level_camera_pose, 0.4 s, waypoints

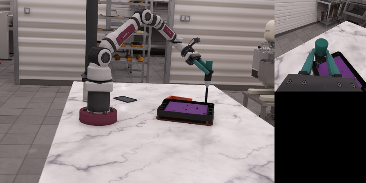R 370 285 1767, 65 52 -56, -65 0 -76, 34. Camera 498, 1 22 97, 100 -5 0
R593571692565552444435500424034

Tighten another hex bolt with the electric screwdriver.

R593572692564553445435501424020
